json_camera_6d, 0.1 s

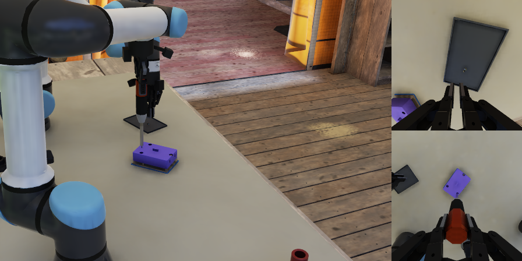R -166 -139 1569, -4 89 46, 26 46 -85, 32. L -169 -73 1909, -1 97 25, 53 -20 82, 10. Camera 876, 4 -89 -45
{"right": {"position": [-0.166, -0.139, 1.569], "rotation": [0.965, -0.088, 0.248, 0.260, 0.455, -0.852], "gripper": 0.032}, "left": {"position": [-0.169, -0.073, 1.909], "rotation": [-0.847, -0.139, 0.513, 0.532, -0.205, 0.822], "gripper": 0.010}}

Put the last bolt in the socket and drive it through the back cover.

{"right": {"position": [-0.166, -0.140, 1.568], "rotation": [0.965, -0.088, 0.248, 0.260, 0.456, -0.851], "gripper": 0.023}, "left": {"position": [-0.170, -0.070, 1.915], "rotation": [-0.755, -0.219, 0.618, 0.656, -0.230, 0.719], "gripper": 0.010}}
